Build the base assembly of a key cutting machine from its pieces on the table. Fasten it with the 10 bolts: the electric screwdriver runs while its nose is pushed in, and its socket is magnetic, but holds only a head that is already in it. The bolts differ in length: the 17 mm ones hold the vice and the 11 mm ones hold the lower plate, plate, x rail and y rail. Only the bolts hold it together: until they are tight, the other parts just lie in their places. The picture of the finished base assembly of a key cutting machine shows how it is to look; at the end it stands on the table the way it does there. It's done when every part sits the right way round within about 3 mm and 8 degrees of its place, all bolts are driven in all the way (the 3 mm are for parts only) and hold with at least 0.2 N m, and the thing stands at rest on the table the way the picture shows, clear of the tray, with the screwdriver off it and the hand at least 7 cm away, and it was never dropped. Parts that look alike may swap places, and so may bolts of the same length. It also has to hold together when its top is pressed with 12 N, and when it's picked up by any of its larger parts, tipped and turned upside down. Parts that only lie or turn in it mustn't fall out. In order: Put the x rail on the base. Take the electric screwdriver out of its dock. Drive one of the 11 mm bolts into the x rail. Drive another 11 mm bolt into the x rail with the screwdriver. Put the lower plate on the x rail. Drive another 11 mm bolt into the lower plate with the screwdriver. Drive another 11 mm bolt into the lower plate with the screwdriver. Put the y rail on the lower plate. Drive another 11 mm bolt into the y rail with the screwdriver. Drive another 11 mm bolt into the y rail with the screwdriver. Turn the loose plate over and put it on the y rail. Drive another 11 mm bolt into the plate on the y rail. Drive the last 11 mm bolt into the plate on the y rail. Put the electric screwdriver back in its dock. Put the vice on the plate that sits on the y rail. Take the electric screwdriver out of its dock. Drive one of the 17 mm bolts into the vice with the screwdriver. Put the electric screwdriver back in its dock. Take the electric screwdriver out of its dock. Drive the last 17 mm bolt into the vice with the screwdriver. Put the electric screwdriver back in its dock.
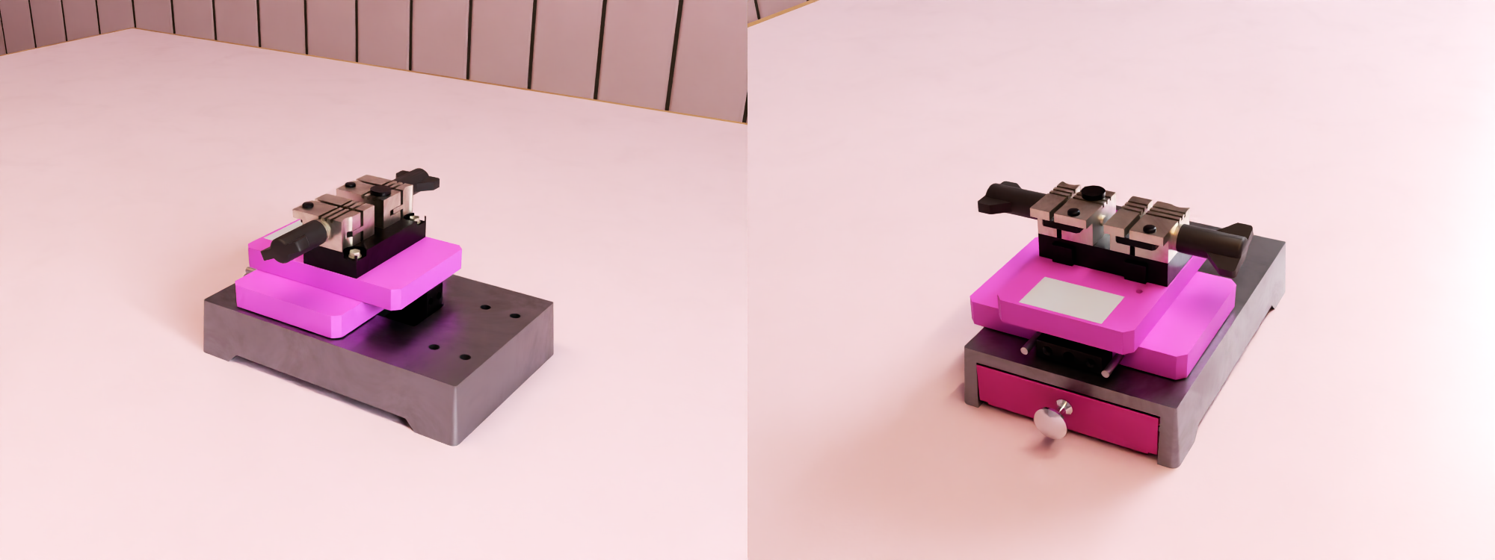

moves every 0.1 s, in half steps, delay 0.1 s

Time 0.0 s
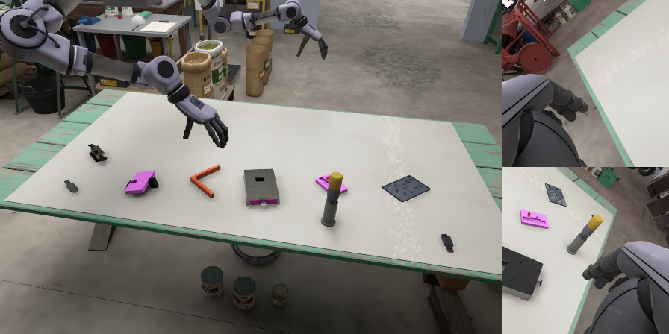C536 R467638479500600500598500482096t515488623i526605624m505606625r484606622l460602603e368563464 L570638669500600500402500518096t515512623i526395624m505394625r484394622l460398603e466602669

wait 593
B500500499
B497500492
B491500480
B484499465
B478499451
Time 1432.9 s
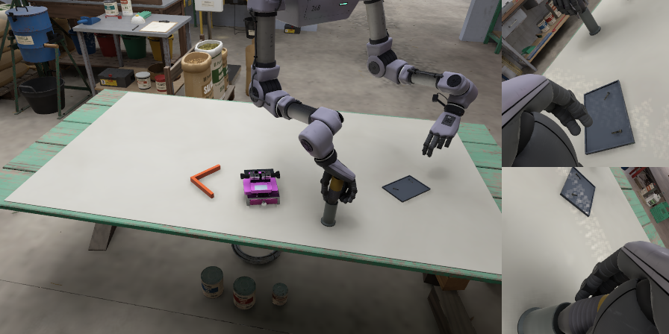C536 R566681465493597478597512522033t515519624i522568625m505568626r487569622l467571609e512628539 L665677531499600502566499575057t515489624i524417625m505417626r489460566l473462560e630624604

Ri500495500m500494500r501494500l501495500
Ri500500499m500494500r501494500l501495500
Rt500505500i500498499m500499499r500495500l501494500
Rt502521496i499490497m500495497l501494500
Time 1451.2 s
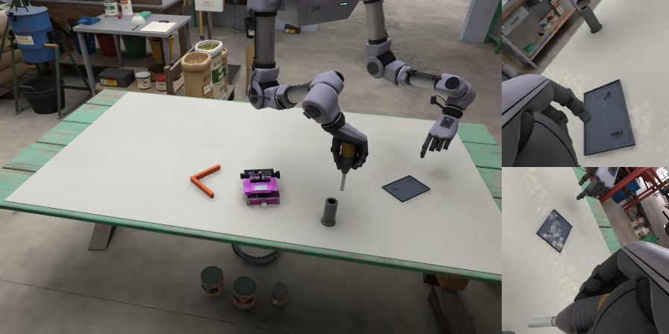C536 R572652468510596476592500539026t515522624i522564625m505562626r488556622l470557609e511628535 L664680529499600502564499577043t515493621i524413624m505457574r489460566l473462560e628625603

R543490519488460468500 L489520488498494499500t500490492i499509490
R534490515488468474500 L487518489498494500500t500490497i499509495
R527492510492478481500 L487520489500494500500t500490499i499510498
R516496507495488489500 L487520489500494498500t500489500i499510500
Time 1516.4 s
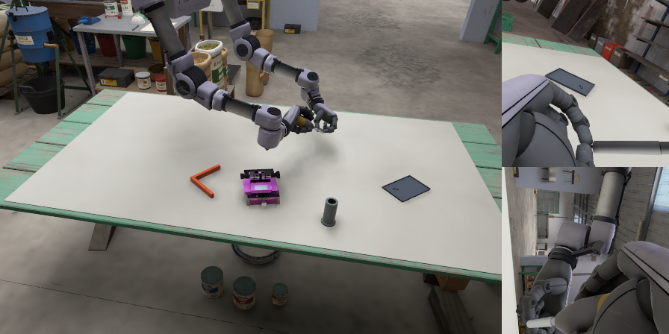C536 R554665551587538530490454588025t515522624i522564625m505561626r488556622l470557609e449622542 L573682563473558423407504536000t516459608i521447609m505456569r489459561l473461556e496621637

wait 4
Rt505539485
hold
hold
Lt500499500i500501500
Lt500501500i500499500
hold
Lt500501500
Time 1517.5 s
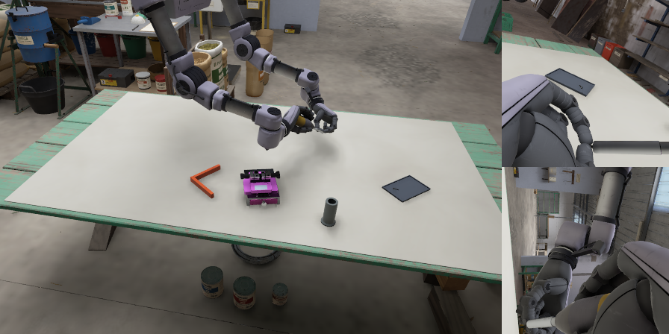C536 R554665551587538530490454588025t515522624i522564625m505561626r488556622l470557609e449622542 L573682563473558423407504536000t516460608i521447609m505456569r489459561l473461556e496621637

L500500498t500502500i500498500
Lt500503500i500497500
Lt500504500i500496500m500500503r500500502l500501502
Lm500500504r500501503l500501503
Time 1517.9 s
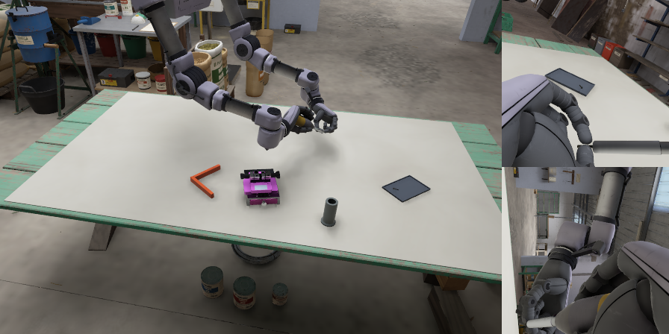C536 R554665551587538530490454588025t515522624i522564625m505561626r488556622l470557609e449622542 L573682563473558423407504536000t516462608i522445609m505456569r489459561l473461556e496621636

Lm500500504r500501504
Rt506539485 Lt500501500i500499501m500500503l500500502
L502498501r500500502
L504496507
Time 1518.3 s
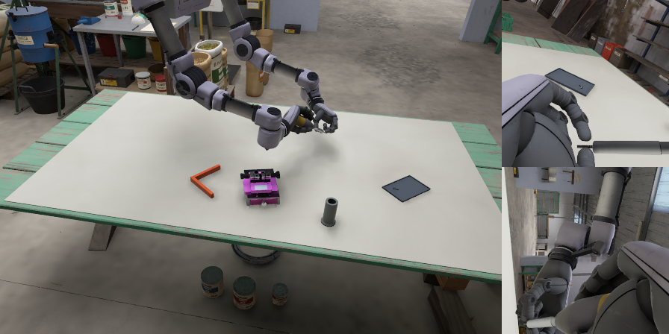C536 R554665551587538530490454588025t515522624i522564625m505561626r488556622l470557609e449622542 L573682563473558423407504536000t516465608i522442609m505457573r489460565l473462559e496621636

R500498498 L504492518501500498500
R498498499 L502486528503502495500
R491496496t505539485 L497484542508506490500
R487492495 L492486555512510481500
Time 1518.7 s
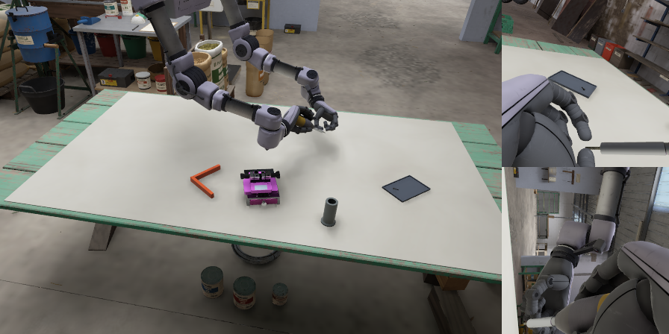C536 R553664551587538530490454588025t515522624i522564625m505561626r488556622l470557609e448622541 L573680566474559424407506536001t516465608i522442610m505457574r489460566l473462559e494622639

R475488487499502506500 L483490570518514471500
R462486478501506514500 L478494581522518464500
R451482464502514526500 L469498587526524463500
R444476453505520538500 L465500590528526463500
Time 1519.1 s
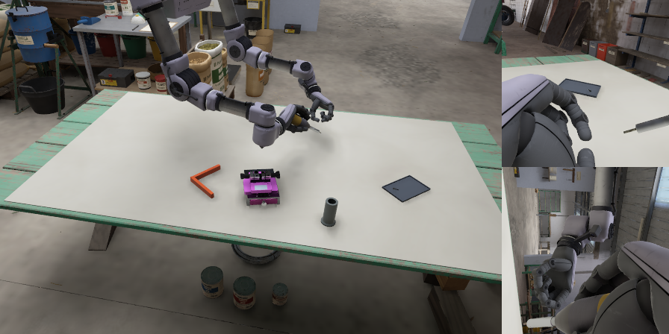C536 R548662548586542529493453588025t515522624i522564625m505561626r488556622l470557609e441624542 L571678581480573435413518547001t516465608i522442610m505457574r489460566l473462559e486625649

R441472448504524544500 L465498588529526465500
R437472441503530551500 L465496590531528464500
R437474441502536551500 L466498586532530468500
R438472436499540549500 L469496587532530470500
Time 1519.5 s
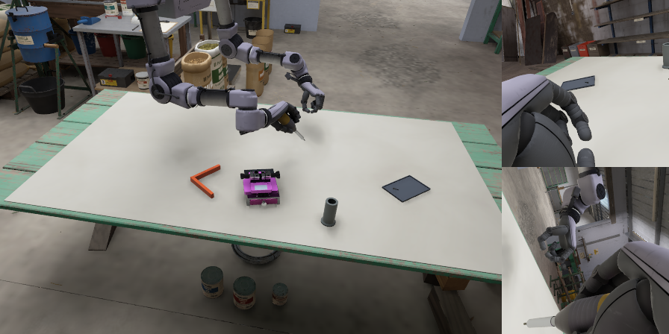C536 R535658536572568516524454585025t515522624i522564625m505561626r488556622l470557609e426627543 L563678601492590456431527567001t516465608i522442610m505457574r489460566l473462559e476627664

R438474434497542548500 L471496581531528474500
R440478436492542545500 L472500566528526479500
R440480436488544544500 L480500548521520485500
R441482440485546540500 L489498531514512491500
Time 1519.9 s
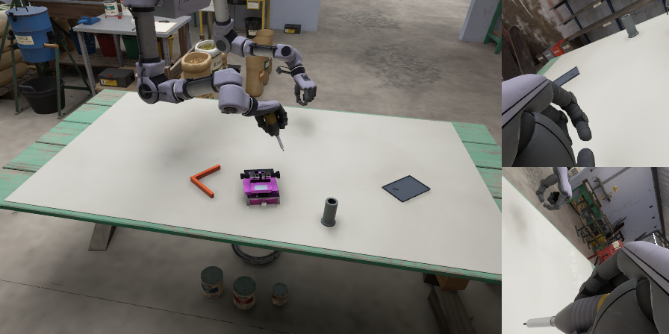C536 R520654522545589497562471573025t515522624i522564625m505561626r488556622l470557609e416628543 L557678619504598478453521585001t516465608i522442610m505457574r489460566l473462559e470625678

R444486445484544537500t505539485 L495498515
R449488448483540535500 L497500505502502500500
R460498460484532528500
R475506473488522517500
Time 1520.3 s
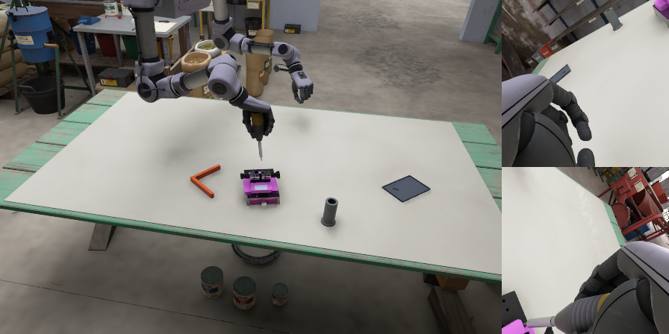C536 R506651509515596477587498550025t515522624i522564625m505561626r488556622l470557609e416628547 L555678624508598484458517589001t516465608i522442610m505457574r489460566l473462559e469624681

R486510485492512510500t505539485
R492510494
R498506499
hold
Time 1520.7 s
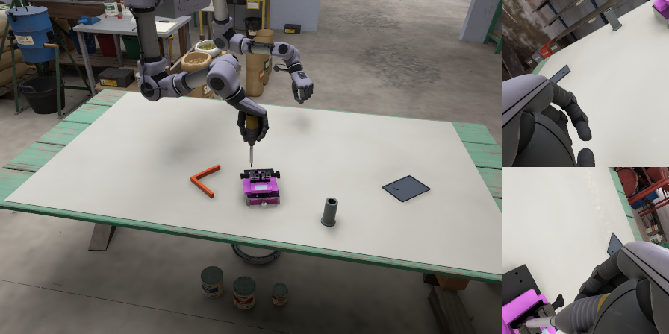C536 R502653505504595470591508540025t515522624i522564625m505561626r488556622l470557609e416628550 L555678624507598484458517589001t516465608i522442610m505457574r489460566l473462559e469624681

hold
hold
hold
hold
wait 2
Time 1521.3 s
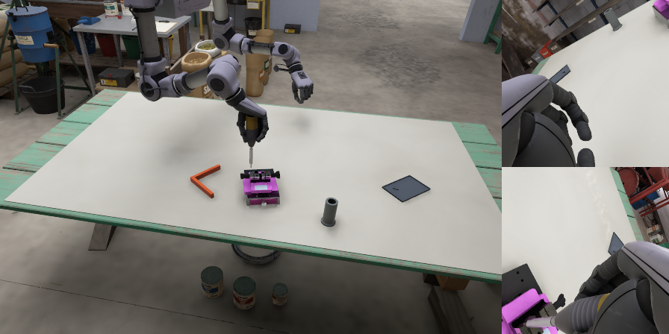C536 R502653505504595470591509540025t515522624i522564625m505561626r488556622l470557609e417628550 L555678624507598484458517589001t516465608i522442610m505457574r489460566l473462559e469624681

hold
hold
hold
hold
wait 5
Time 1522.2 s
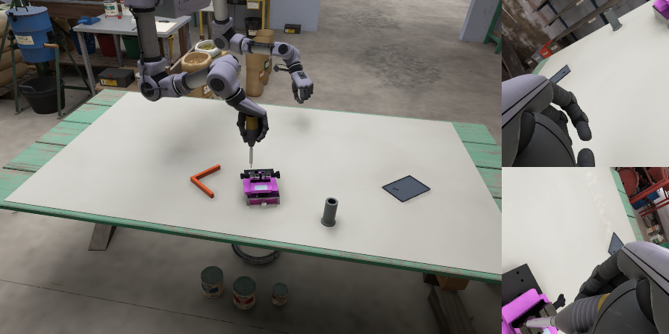C536 R502653505504595470591509540025t515522624i522564625m505561626r488556622l470557609e417628550 L555678624507598484458517589001t516465608i522442610m505457574r489460566l473462559e469624681

hold
hold
hold
hold
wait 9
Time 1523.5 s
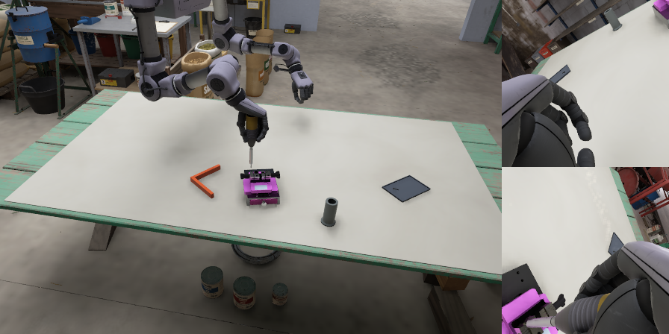C536 R502653505504595470591509540025t515522624i522564625m505561626r488556622l470557609e417628550 L555678624507598484458517589001t516465608i522442610m505457574r489460566l473462559e469624681

hold
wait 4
Rt506539485
hold
hold
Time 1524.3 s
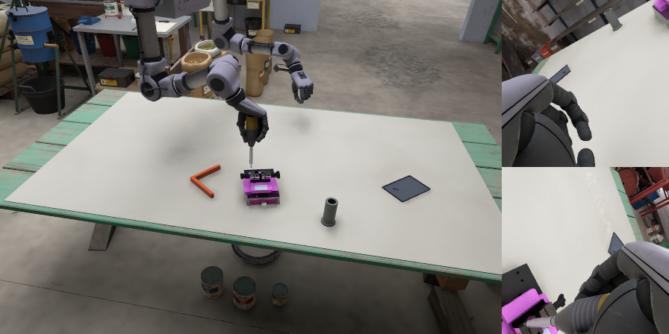C536 R502653505504595470591509540025t515522624i522564625m505561626r488556622l470557609e417628550 L555678624507598484458517589001t516465608i522442610m505457574r489460566l473462559e469624681

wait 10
Rt505539485
hold
hold
hold
hold
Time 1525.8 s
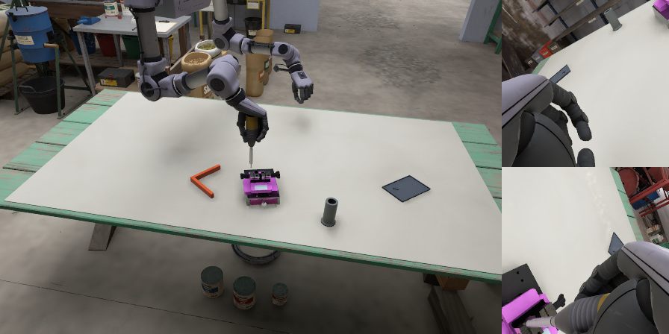C536 R502653505504595470591509540025t515522624i522564625m505561626r488556622l470557609e417628550 L555678624507598484458517589001t516465608i522442610m505457574r489460566l473462559e469624681

hold
hold
hold
hold
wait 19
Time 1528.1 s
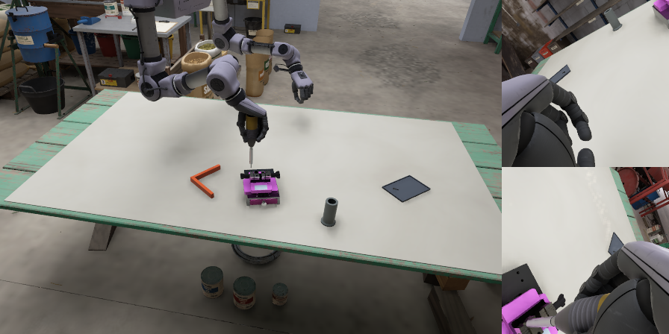C536 R502653505504595470591509540025t515522624i522564625m505561626r488556622l470557609e417628550 L555678624507598484458517589001t516465608i522442610m505457574r489460566l473462559e469624681

hold
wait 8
Rt506539485
hold
hold
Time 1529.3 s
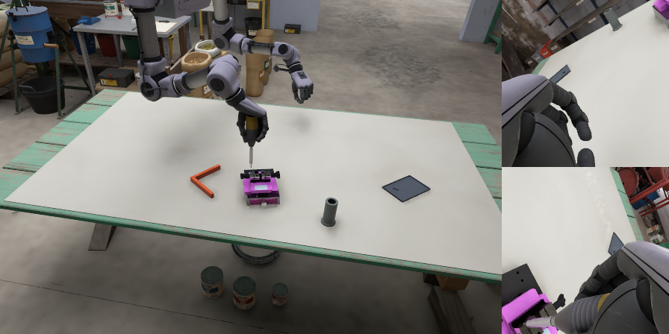C536 R502653505504595470591509540025t515522624i522564625m505561626r488556622l470557609e417628550 L555678624507598484458517589001t516465608i522442610m505457574r489460566l473462559e469624681

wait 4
Rt505539485
R502500500
R502502501
R502504501
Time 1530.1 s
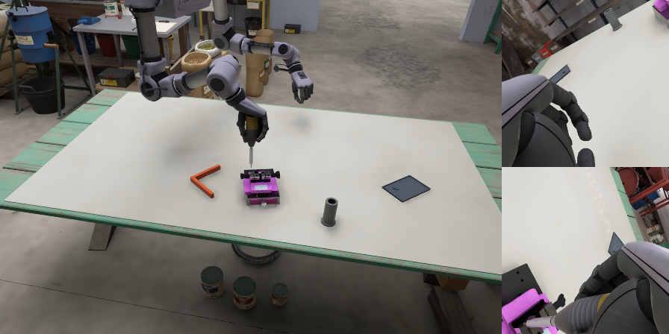C536 R502654505504595470591509540025t515522624i522564625m505561626r488556622l470557609e417628550 L555678624507598484458517589001t516465608i522442610m505457574r489460566l473462559e469624681

R500506502
R500508500
R502510500502500500500
R502510500
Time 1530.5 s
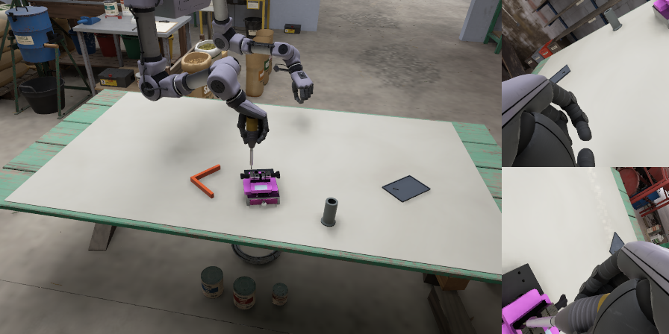C536 R502655506504595470591509540025t515522624i522564625m505561626r488556622l470557609e417628551 L555678624507598484458517589001t516465608i522442610m505457574r489460566l473462559e469624681

R500510500
R500510502
R500508500
R500508500
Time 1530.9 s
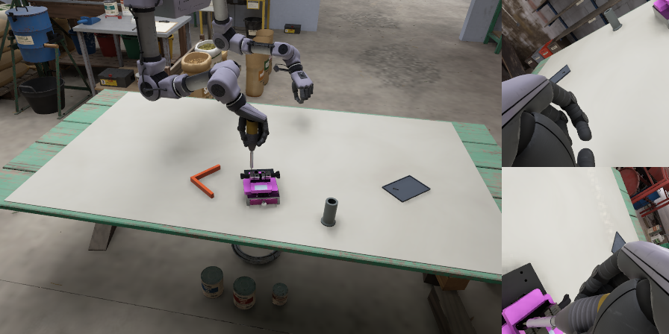C536 R503658506504596471591508541025t515522624i522564625m505561626r488556622l470557609e416628551 L555678624507598484458517589001t516465608i522442610m505457574r489460566l473462559e469624681

R500506500
R500504500
hold
hold
